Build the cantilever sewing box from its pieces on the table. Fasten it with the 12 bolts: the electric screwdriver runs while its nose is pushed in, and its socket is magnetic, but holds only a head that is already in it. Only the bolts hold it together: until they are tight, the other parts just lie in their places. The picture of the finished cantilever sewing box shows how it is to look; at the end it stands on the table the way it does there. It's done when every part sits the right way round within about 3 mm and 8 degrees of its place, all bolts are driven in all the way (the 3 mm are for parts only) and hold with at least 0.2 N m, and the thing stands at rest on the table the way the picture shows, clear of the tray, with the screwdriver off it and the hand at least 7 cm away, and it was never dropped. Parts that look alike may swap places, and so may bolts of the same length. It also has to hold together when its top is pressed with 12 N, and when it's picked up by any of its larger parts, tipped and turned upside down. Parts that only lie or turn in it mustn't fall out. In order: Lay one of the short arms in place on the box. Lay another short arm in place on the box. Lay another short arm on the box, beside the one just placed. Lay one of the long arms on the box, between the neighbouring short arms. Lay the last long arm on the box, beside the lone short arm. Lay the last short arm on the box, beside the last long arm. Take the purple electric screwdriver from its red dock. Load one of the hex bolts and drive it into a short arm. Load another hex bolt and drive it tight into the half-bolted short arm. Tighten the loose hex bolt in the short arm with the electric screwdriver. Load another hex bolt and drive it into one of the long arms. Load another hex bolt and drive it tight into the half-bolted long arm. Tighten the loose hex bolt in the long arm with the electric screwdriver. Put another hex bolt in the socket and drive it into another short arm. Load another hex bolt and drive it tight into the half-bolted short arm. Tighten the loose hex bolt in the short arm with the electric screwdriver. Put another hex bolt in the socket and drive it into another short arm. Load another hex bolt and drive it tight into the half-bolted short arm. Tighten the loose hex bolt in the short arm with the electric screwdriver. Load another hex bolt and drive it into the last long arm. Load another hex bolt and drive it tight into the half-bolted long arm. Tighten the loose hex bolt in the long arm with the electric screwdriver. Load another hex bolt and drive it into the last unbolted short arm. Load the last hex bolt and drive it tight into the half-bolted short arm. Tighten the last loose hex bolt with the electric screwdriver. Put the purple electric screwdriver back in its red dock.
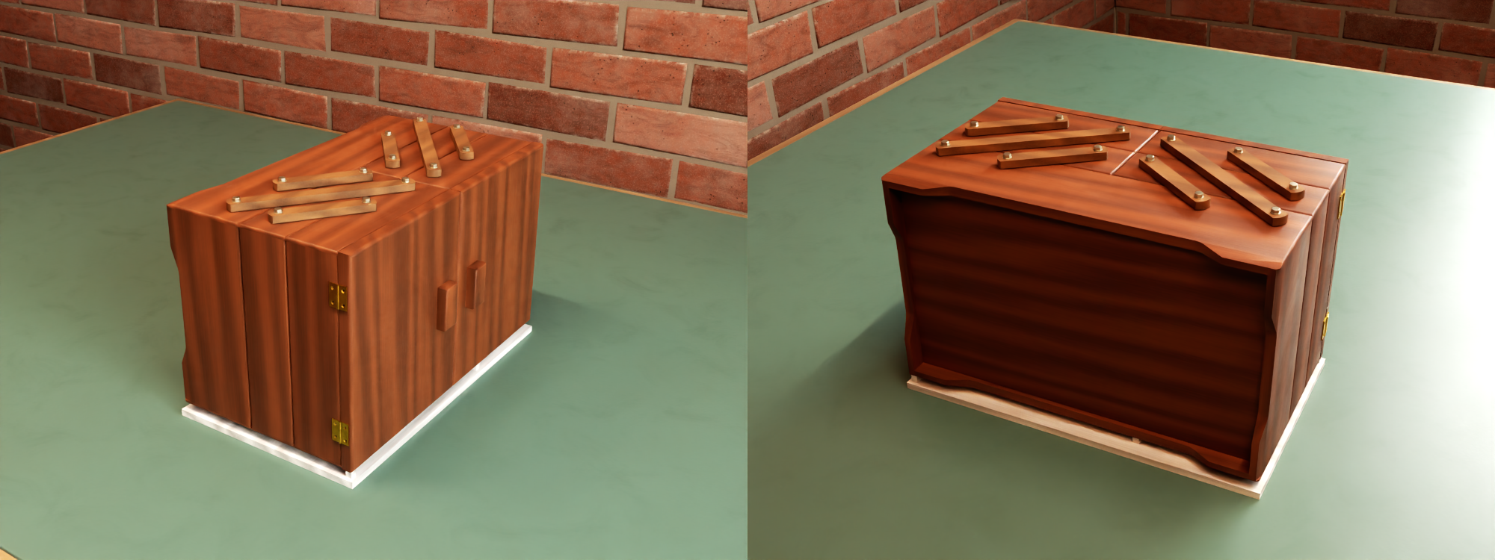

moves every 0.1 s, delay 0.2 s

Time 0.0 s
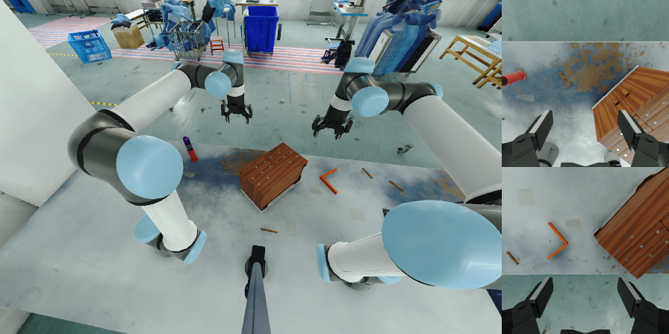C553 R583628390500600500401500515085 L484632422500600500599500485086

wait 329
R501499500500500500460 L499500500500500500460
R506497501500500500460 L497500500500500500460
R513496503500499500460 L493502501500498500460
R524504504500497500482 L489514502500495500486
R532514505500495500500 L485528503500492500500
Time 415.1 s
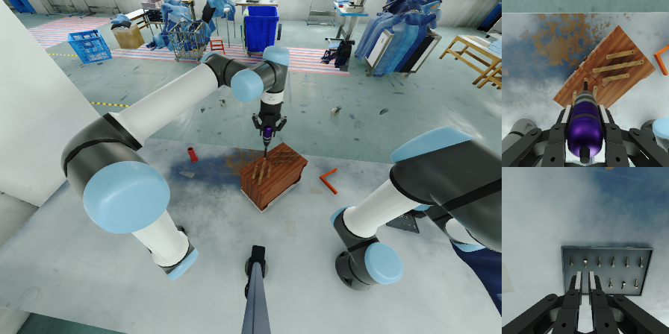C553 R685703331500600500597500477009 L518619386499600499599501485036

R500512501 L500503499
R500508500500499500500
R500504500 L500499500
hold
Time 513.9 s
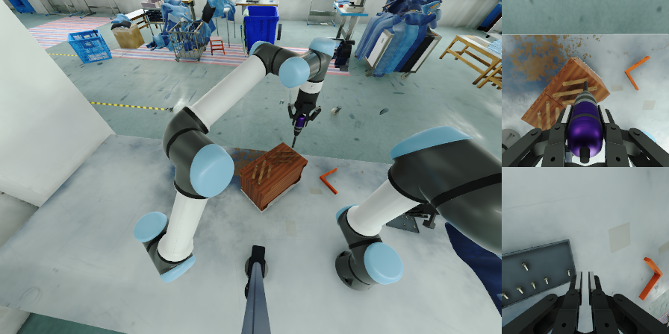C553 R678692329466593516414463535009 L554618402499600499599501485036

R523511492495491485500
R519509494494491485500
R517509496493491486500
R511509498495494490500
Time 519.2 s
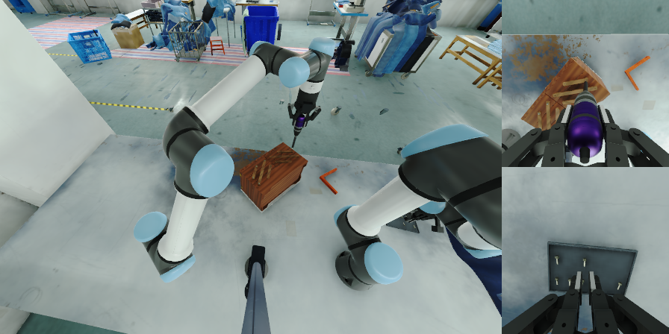C553 R694702324499600500401499515009 L554618402499600499599501485036

hold
hold
hold
hold
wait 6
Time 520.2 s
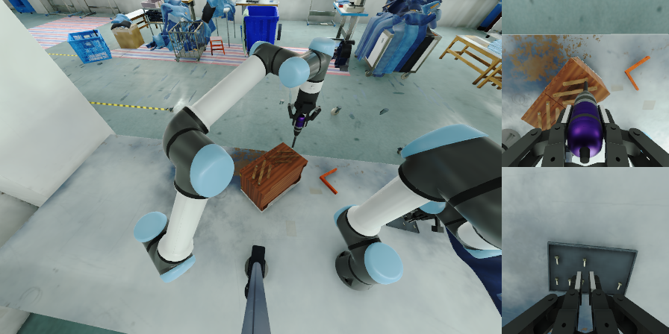C553 R694702324499600500401499515009 L554618402499600499599501485036

hold
hold
hold
hold
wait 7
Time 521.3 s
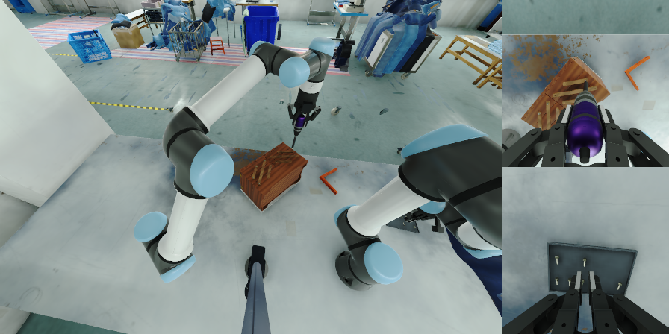C553 R694702324499600500401499515009 L554618402499600499599501485036

hold
hold
hold
hold
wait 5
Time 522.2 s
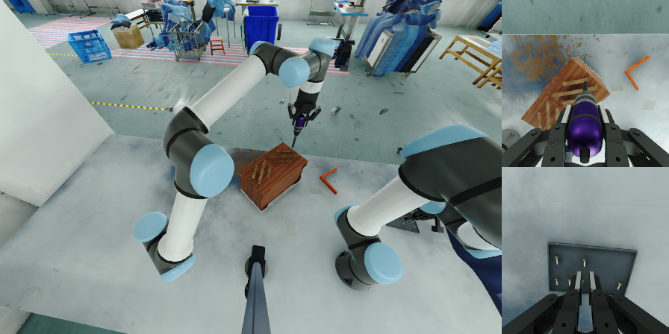C553 R694702324499600500401499515009 L554618402499600499599501485036

hold
hold
hold
hold
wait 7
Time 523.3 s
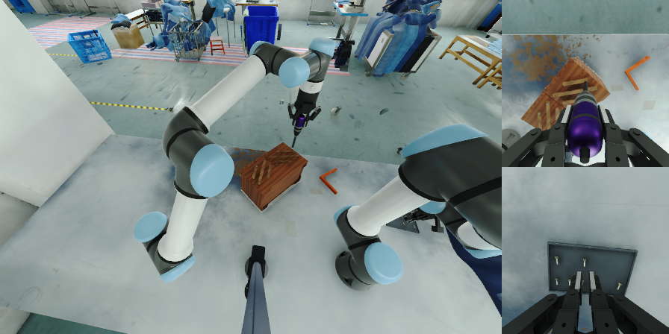C553 R694702324499600500401499515009 L554618402499600499599501485036

hold
hold
hold
hold
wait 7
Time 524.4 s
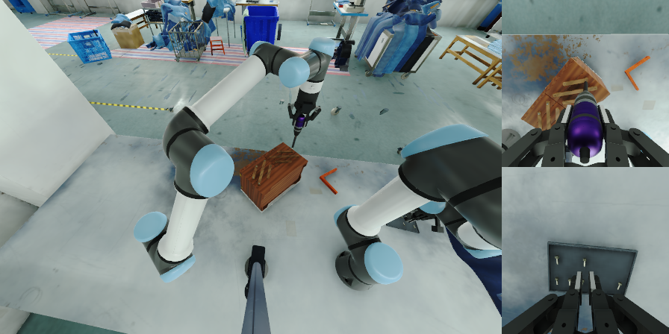C553 R694702324499600500401499515009 L554618402499600499599501485036

R500504499 L500502500
R500509497500502500500 L500507500
R500513497500504500500 L499508500
R500515499500504500500 L499506500
R499514500 L500503500
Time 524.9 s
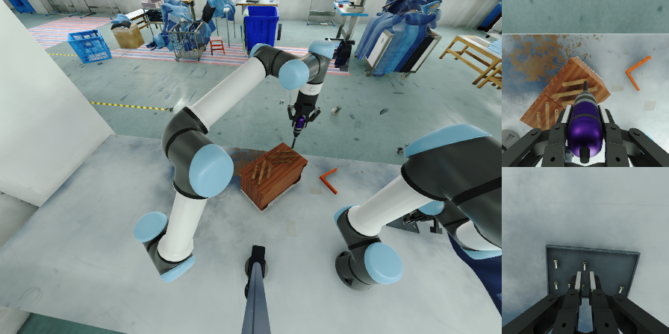C553 R694704323499600500401499517009 L554621402499600499599501485036

R499510500500501499500
R500505500
hold
hold
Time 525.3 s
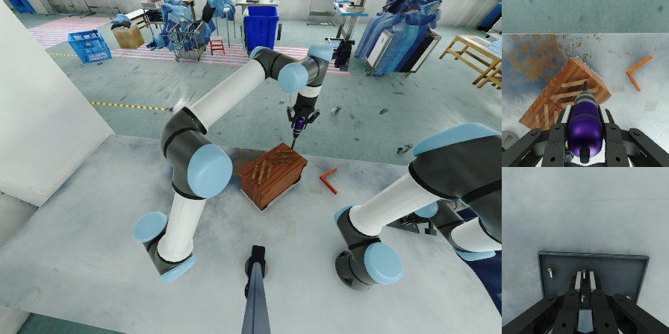C553 R694709323500600500402500520009 L554622402499600499599501485036

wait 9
R500502500500500500497
hold
R500502500500500501494 L500500500
L500501500
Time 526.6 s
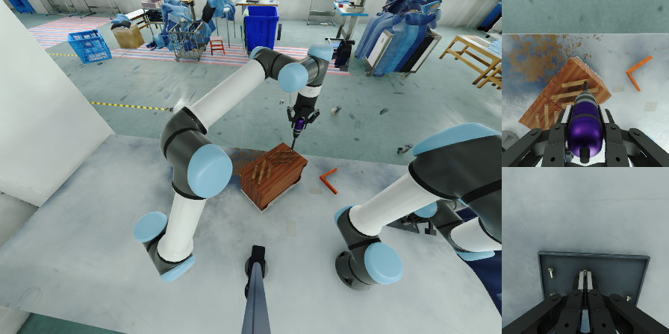C553 R694709323500600500402500520002 L554622402499600499599501485036

L500501500
L500501500
L501500500
hold
